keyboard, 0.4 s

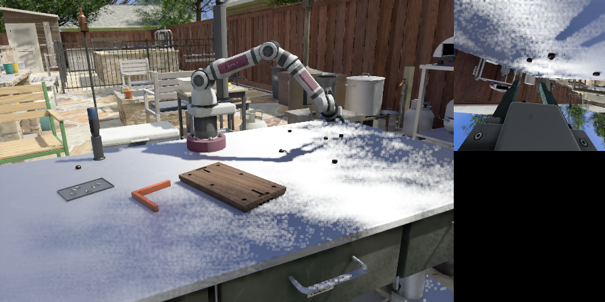R 459 345 1430, 43 45 78, -90 11 43, 45. Camera 444, -1 31 95, 100 3 0

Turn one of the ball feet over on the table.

> d38 f38 w53 i7 e4 j3 x3
